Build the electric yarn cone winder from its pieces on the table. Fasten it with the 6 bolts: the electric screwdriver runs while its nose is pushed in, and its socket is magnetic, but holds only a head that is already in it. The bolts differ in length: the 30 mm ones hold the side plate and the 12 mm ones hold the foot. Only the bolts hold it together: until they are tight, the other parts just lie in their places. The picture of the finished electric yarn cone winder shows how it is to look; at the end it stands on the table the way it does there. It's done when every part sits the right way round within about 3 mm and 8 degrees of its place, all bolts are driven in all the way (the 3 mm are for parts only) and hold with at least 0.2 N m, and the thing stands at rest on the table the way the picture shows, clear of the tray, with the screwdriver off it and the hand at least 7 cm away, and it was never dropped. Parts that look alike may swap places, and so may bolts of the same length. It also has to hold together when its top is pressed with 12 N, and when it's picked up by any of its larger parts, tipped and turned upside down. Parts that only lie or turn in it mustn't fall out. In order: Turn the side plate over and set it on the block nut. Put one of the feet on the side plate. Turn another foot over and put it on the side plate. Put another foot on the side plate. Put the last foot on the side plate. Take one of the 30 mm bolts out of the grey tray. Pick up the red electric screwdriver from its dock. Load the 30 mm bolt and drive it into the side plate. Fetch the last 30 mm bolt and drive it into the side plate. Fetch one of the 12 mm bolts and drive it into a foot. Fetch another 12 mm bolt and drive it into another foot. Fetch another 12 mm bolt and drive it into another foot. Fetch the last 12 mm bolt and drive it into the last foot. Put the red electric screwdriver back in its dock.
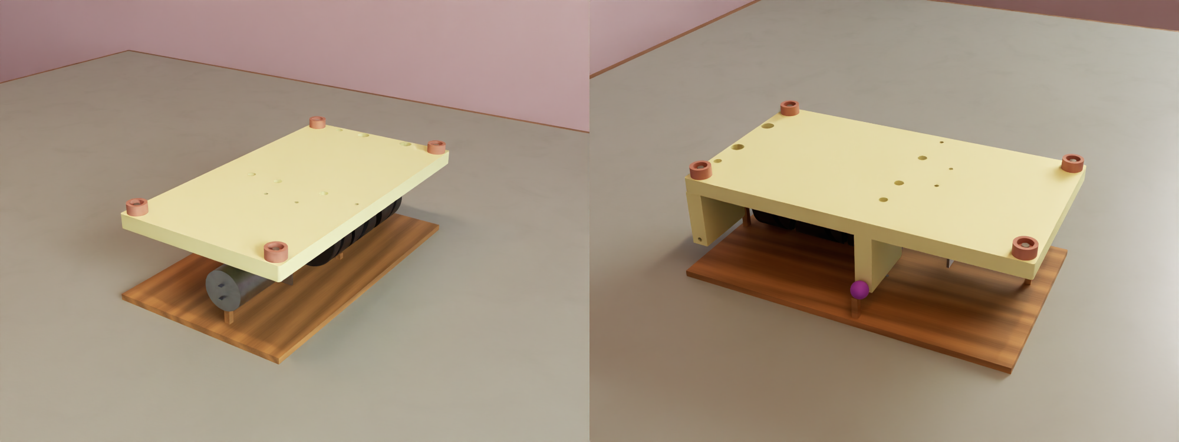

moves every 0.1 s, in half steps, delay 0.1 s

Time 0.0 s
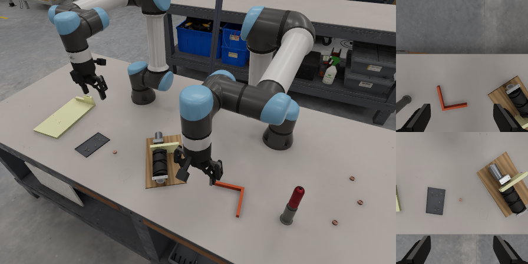C544 R393644451500600500589500454085 L495656358499600499411500546085

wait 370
R492506511500504500500
R481514528500510500460
R467526549500516500460
R454538564500522500467
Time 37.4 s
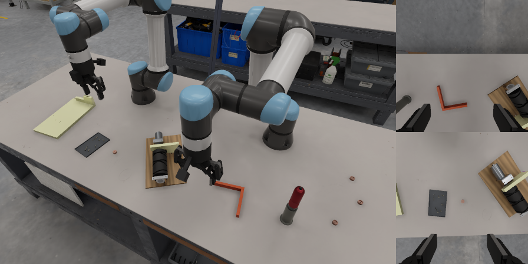C544 R390646455500600500586500449056 L495656358499600499411500546085

R446542575500528500500
R443542581500532500500
R444540583501534502500
R447538581501534502500
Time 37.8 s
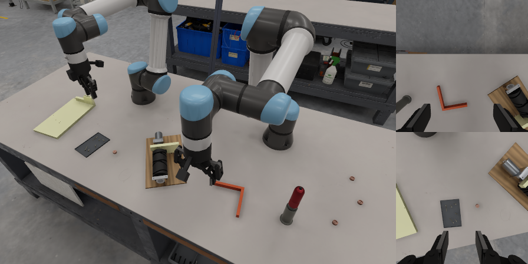C544 R378655472501600499573499432041 L495656358499600499411500546085

R447542581501536502500
R445546580501536502500
R441550582503536501500
R440546580501538502500
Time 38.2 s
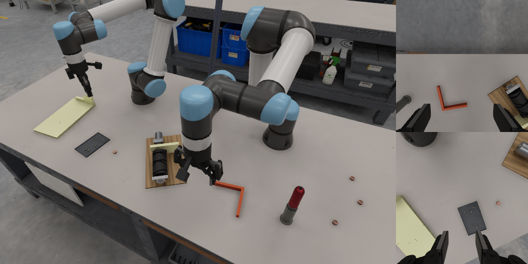C544 R368664487501600499555499417041 L495656358499600499411500546085

R442544584501538502500
R441542587501538502500
R444542583503538501500
R445542576503538501500
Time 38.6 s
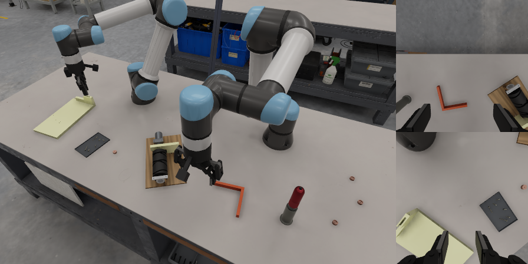C544 R354675507501600499526499403041 L495656358499600499411500546085

R445546576503538501500
R446546578503536501500
R446546582502536504500
R445548585502534504500
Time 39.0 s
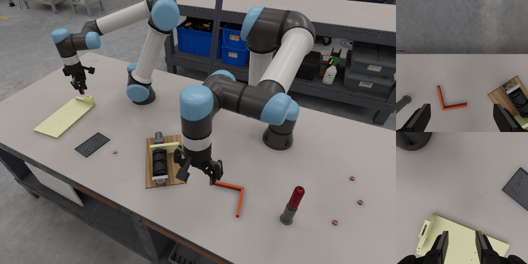C544 R342685524501600499498499400041 L495656358499600499411500546085

R442548584503534501500
R441546578503532501500
R445548571503530501500
R451552566501528502500
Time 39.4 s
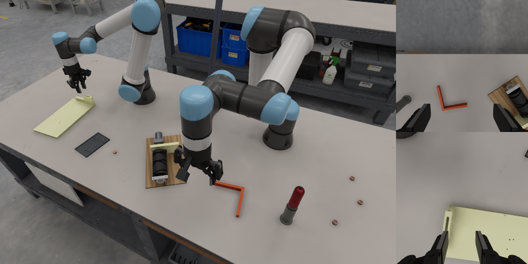C544 R331694540501600499477499403041 L495656358499600499411500546085

R462552553501520502500
R476548533501512502500
R488532515
R496514505
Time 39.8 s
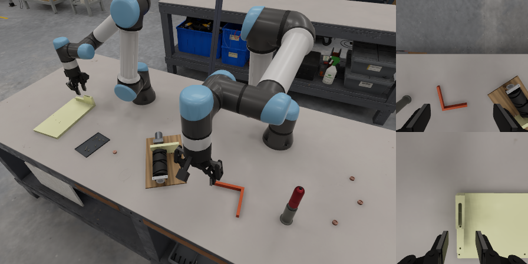C544 R323705551501600499462499408041 L495656358499600499411500546085

hold
hold
hold
hold
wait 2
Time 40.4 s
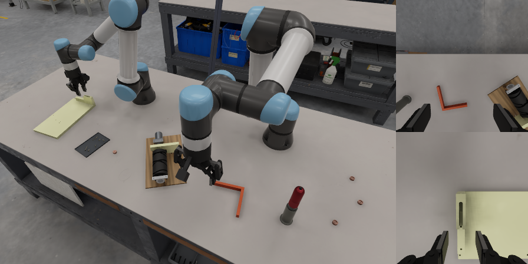C544 R323706551500600499461499408041 L495656358499600499411500546085

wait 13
R500512500
R501528502
R501542502
R501550502
R501546502
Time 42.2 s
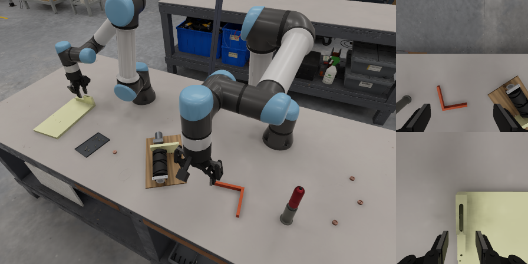C544 R323712551500600499462499408041 L495656358499600499411500546085

R500534500
R502524499501500502500
R502520499
R501512497
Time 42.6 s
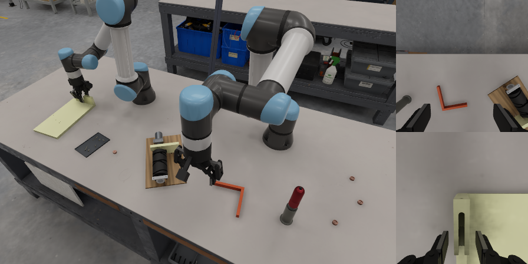C544 R323719551500600499462500408041 L495656358499600499411500546085

hold
hold
R500500500500500500460
hold
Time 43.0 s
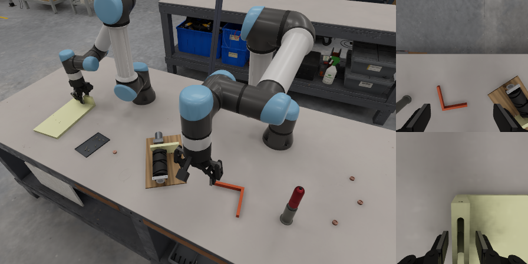C544 R323721551500600500462500408041 L495656358499600499411500546085

hold
hold
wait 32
R499492498504500498500 L495502507503502501500
R498474496509500495500 L483508524509504504500
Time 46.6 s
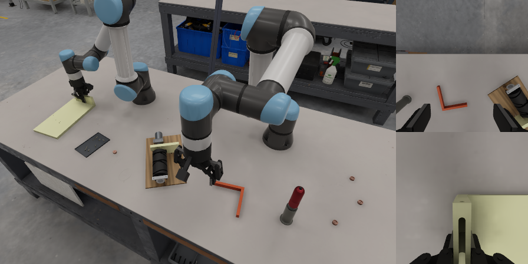C544 R323721551500600500461500408015 L495656358499600499411500546085

R497452495515500494500 L468514543515508508500
R494428489522500491500 L454516564522510511500
R494416483528500488500 L446518582528512515500
R490414476528498488500 L440516589532512517500
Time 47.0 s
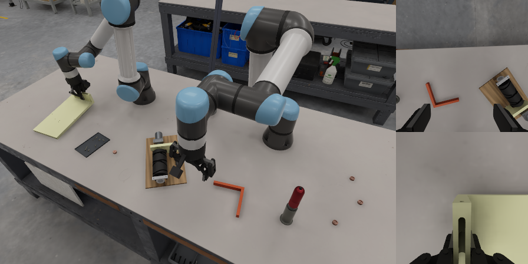C544 R323713550505599511461512409015 L489658367495599510414490550085

R488420472528498488500 L443514590533512517500
R484422465528500488500 L447508593534510518500
R482424462528500488500 L449502594534508518500
R479428464528500488500 L450498591534508518500
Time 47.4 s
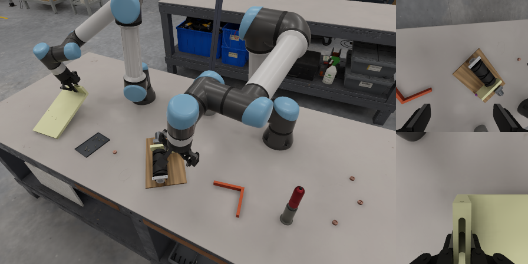C544 R321695544513594533463535414015 L477662387485593534421468552085

R478430462527500486500 L448494590534506518500
R477432456528500485500 L448490590536504517500
R477434451529500487500 L451484588536504517460
R475436448529500487500 L452478586536502517500
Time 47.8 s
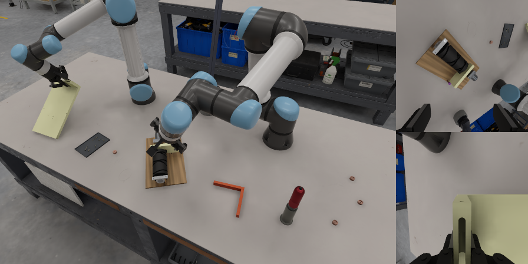C544 R317682537520585549467553422015 L467661404477582553428449547085

R474438446528500488500 L451472584537500519500
R477442447523500488500 L450468578536498517500
R483442455518500491500 L446464573536496517500
R495438473509502495500 L445462569536492517500
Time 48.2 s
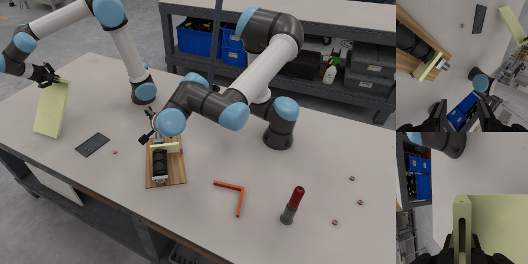C544 R312668524528568568474574438015 L455655425468560573437429530045

R514432479 L448462565535490516500
R541430470496500502500 L450464560535488516500
R559436458496496502500 L450466555534486514500
R567444452 L448468552536484513500
